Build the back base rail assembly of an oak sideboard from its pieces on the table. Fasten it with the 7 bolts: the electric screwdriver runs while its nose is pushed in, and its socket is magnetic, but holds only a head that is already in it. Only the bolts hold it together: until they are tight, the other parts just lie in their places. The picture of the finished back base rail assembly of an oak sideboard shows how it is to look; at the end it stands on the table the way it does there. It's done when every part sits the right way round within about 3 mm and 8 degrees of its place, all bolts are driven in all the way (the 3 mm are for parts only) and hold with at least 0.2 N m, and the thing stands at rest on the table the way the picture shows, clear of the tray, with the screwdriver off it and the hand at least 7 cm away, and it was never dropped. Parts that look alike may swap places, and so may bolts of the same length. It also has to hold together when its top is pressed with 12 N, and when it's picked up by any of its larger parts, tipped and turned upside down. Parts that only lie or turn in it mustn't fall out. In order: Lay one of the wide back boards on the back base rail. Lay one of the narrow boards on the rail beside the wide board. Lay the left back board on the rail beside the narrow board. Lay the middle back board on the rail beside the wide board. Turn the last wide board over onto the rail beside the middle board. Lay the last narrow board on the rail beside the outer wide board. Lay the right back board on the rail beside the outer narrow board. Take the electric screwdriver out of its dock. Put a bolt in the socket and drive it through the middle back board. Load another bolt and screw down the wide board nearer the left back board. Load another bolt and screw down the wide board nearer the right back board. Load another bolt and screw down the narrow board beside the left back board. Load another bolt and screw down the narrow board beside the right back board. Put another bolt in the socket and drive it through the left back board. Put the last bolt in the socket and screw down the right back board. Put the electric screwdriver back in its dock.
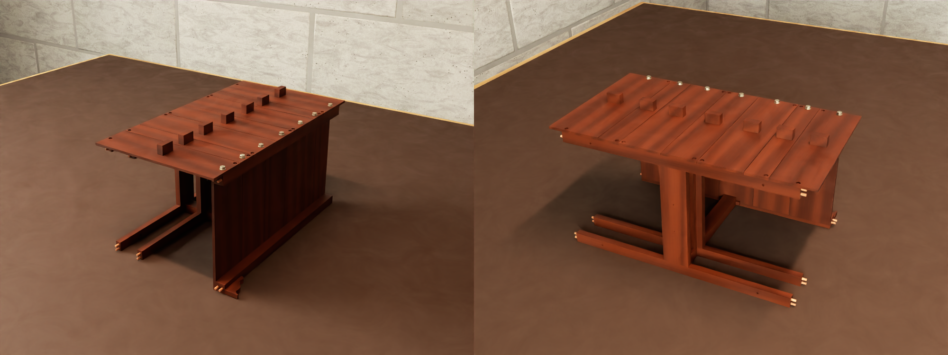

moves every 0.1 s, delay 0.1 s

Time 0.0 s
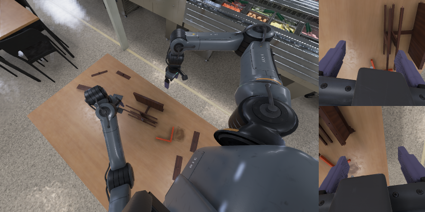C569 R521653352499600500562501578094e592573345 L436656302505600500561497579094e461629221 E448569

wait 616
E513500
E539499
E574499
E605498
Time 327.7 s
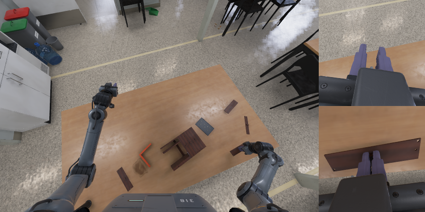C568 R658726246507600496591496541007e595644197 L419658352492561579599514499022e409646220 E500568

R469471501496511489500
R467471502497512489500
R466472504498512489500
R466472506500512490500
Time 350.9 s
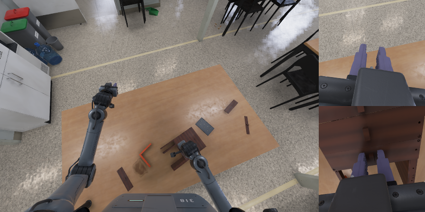C568 R536706249501600501555501416022e577642167 L419658352492561579599514499022e409645220 E500568

R511482501500499498504
R521482503499498495500
R530485506499498493508e506500503
R540489509499497491500
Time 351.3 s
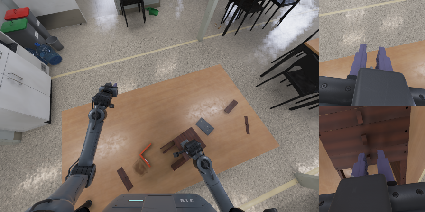C568 R545699251507600501556497417022e579641167 L419658353492561579599514499022e409646220 E500568

R548494507498497490512
R552496507498497490500
R550497509497498490504
R548497509497499490500
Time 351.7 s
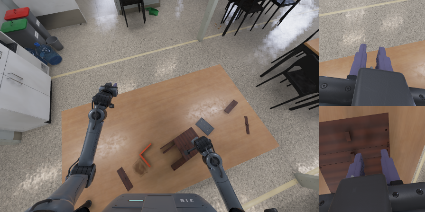C568 R563697254520598499559487420038e583640168 L420658352492561579599514499022e409646220 E500568

R549497510497499491504
R550498507497500492500
R550498505497500493504
R549499504496500494500
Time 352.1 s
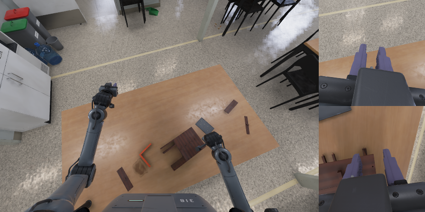C568 R585696257532595494557476421046e587640171 L419658352492561579599514499022e409646220 E500568

R548500504496501495504
R547500503497502496500
R547500501497502496504
R547499500497502497500
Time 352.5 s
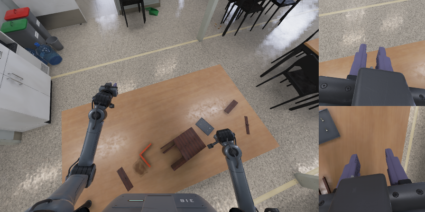C568 R608697259539591488553467422054e589641175 L419658352492561579599514499022e409646220 E500568

R547497501497502498504
R546497501497503499500
R545496501497503500505
R544497500498503501500
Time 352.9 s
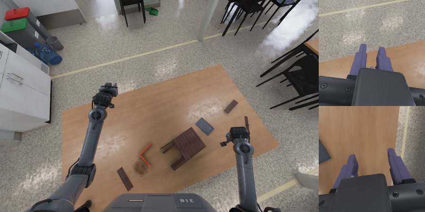C568 R629695259539590482550463421063e589643181 L419658352492561579599514499022e409646220 E500568

R545499499499503502503
R547500499500503503500
R548500500500503504500
R547499501501502506500
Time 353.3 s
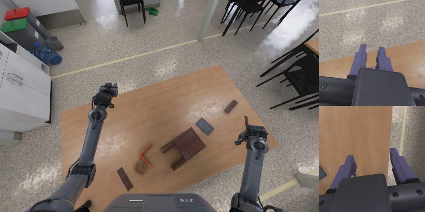C568 R647695259534592480548464420066e589645188 L419658352492561579599514499022e409645220 E500568

R545497500502502507500
R544498501504502508500
R546499503505501508504
R546499505506500509500
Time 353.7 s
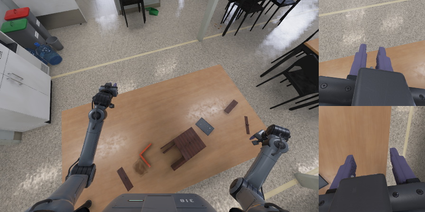C568 R670694259521596483549475417066e595644206 L419658352492561579599514499022e409645220 E500568

R546499505508500511500
R541498505509500511500
R536497506509499509500
R526497504507498506497e530474514
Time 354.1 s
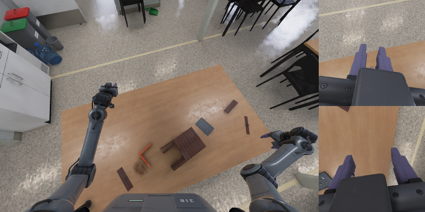C568 R686693261506600494552492415070e605637218 L420658352492561579599514499022e409646220 E500568

R516497502505499504500
R508499501503500502500
hold
hold
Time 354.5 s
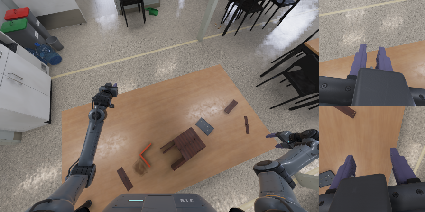C568 R692693262500600501554501416067e614629223 L419658352492561579599514499022e409646220 E500568

R500500499500500500500
hold
R500500500
hold
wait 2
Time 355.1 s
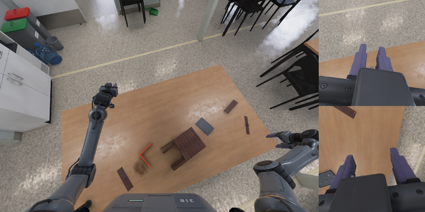C568 R692693262500600501554501416067e615629223 L419658352492561579599514499022e409646220 E500568

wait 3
B505501503
B516504510
B531507518
B544510526
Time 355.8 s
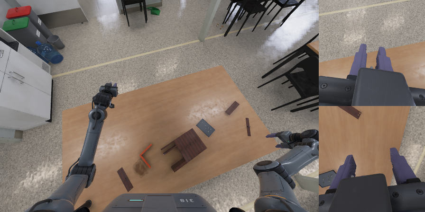C568 R693693267500600501554501416067e616629225 L419659355491561579599514500022e410645222 E500568

B552512531
B556513533
B555513533
B550512530
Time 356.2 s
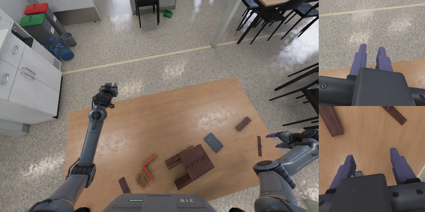C568 R691693274500600501556501417067e615629233 L416659357490561579599514502022e409646224 E500568

B541510525
B529507518
B514503509
hold
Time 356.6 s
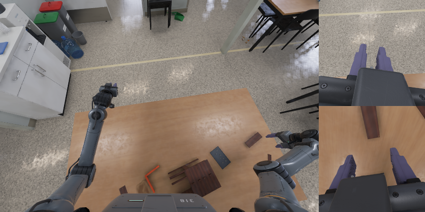C568 R694691266500600501554501416067e617627224 L420656355491561579599514500022e411644221 E500568

hold
hold
hold
hold
